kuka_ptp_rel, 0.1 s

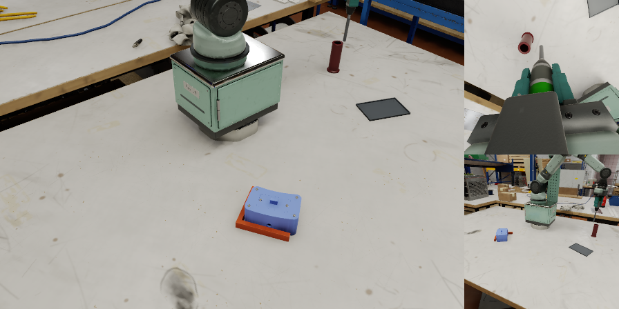R joints -81 34 8 90 -5 57 38, 29 490 288, -1 -1 -100, 80 -61 0, 34. Camera 875 -688 816, -59 48 -65, 63 78 0

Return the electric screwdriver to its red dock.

PTP_REL {A1 -1.64, A2 1.64, A3 0.02, A4 -1.23, A5 -0.33, A6 -0.73, A7 1.76}
GRIP(0.0)
